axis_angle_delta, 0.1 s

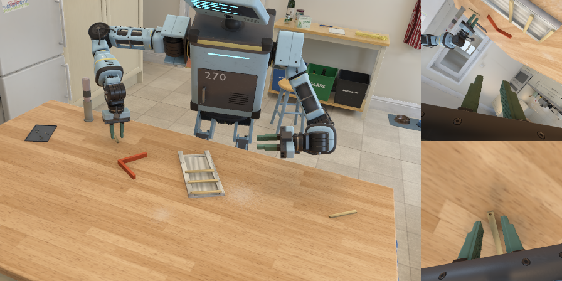R 285 -446 793, 0 0 -100, 56 -83 0, 30. L 488 172 968, 0 -98 -18, 90 8 -44, 30. Base. Camera 1777 118 1665, -87 -9 -48, -14 99 8

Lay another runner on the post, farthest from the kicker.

right position: 0.0 0.0 -0.8; rotation: 0.60 -0.74 0.30 0.1
base: 0.0 0.0 0.0
